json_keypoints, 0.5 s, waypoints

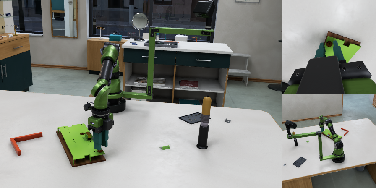R 556 83 59, 0 0 -100, 88 -47 0, 26. Camera 1586 345 612, -95 -10 -31, -12 99 4
{"arm": {"points": [556.3, 83.0, 179.3, 535.9, 94.2, 59.3, 576.8, 72.6, 59.3]}}

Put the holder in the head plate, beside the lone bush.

{"arm": {"points": [554.7, 82.9, 186.1, 534.2, 94.1, 66.2, 575.1, 72.5, 66.1]}}
